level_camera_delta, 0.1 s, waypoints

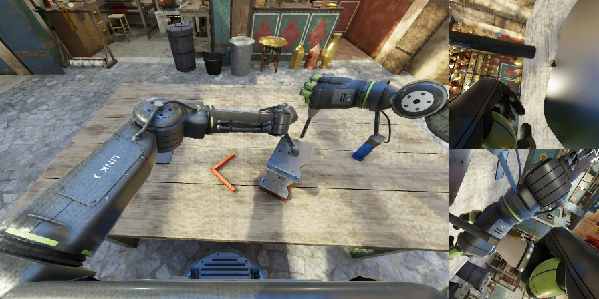R 250 259 436, -8 33 94, -99 7 -11, 0, tips 15 42 123, 21 49 125, 4 45 122, -12 47 122, -28 50 109. L 212 426 490, -14 79 60, -86 21 -47, 5, tips 18 -33 107, 18 -61 108, 7 -44 74, -10 -40 66, -21 -39 59. Base. Head 0 50. Camera 577, 0 77 64, 100 0 0

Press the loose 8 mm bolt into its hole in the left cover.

R503499492506500503500t507523489i497473484m501499499r500501500l501499500 L500500499500500500499t500499500i501501500m500500500r500500499l500500500 B500501500 E502500
